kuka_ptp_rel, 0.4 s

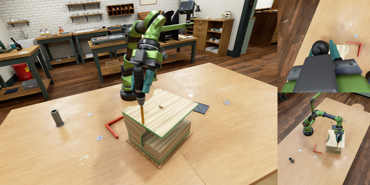R joints -5 31 -12 50 -46 93 24, 553 -104 1119, 31 -42 -85, -82 -56 -2, 36. Camera 957 -238 1350, -83 26 -50, 35 93 -9

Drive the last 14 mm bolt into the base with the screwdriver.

PTP_REL {A1 -0.04, A2 -0.18, A3 0.06, A4 0.81, A5 0.18, A6 -0.75, A7 0.56}
GRIP(26.2)
